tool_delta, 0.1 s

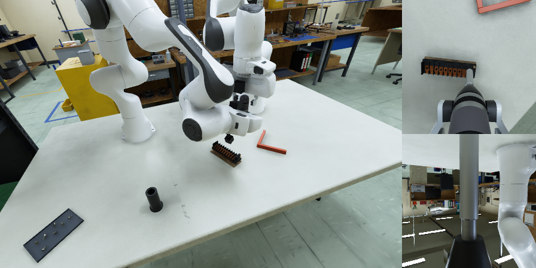R 134 363 624, 64 26 72, -75 0 67, 35. L 138 310 628, 0 100 0, 74 0 -67, 62. Camera 1360, -4 59 81, 100 7 0

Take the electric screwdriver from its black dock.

R499500500500500500490 L500500507500500500500
